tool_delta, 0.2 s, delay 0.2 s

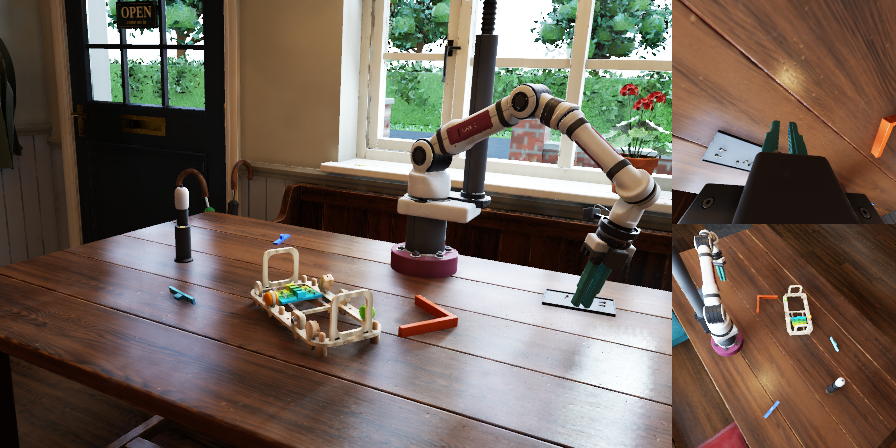R 498 412 1082, -20 96 21, -97 -17 -15, 12. Camera 471, 1 24 97, 100 -3 0

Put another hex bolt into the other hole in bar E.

R459429506500497465500
